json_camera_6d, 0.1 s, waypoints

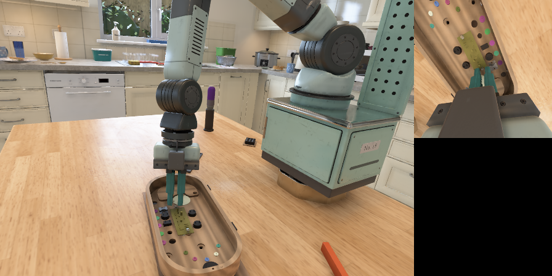R -70 134 558, -6 98 16, -99 -4 -10, 11. Camera 370, 7 -94 -35
{"arm": {"position": [-0.070, 0.134, 0.558], "rotation": [0.087, 0.169, -0.982, -0.995, -0.042, -0.095], "gripper": 0.011}}

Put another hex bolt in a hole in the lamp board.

{"arm": {"position": [-0.068, 0.114, 0.552], "rotation": [0.086, 0.183, -0.979, -0.995, -0.042, -0.095], "gripper": 0.011}}
